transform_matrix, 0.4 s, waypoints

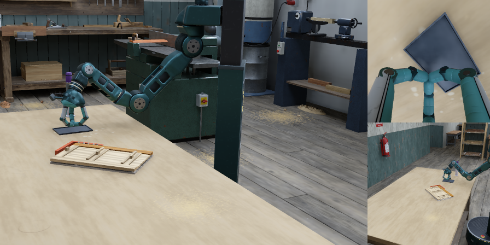R 519 285 28, 2 0 -100, -48 -88 0, 2, tips 0 -10 135, 7 4 134, -8 4 135. Base. Camera -239 2198 593, 14 -96 -26, -99 -16 3
matrix: 0.875 -0.483 0.018 0.519 -0.483 -0.875 -0.005 0.285 0.018 -0.005 -1.000 0.028; gripper: 0.002; thumb: 0.000 -0.010 0.135; index: 0.007 0.004 0.134; middle: -0.008 0.004 0.135
base: 0.000 0.000 0.000

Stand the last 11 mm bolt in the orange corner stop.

matrix: 0.983 -0.076 0.167 0.424 -0.073 -0.997 -0.025 0.393 0.168 0.013 -0.986 0.044; gripper: 0.000; thumb: 0.000 -0.008 0.135; index: 0.005 0.003 0.133; middle: -0.004 0.003 0.132
